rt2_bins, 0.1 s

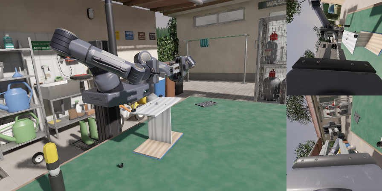R 404 -70 336, 0 100 -5, -2 -5 -100, 32. L 411 20 328, 1 -100 -10, -1 10 -100, 19. Base. Camera 929 -908 436, -61 76 -23, 79 61 -7

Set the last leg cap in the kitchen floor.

0 130 109 127 113 132 127 181 133 121 124 151 130 128 255 128 128 128
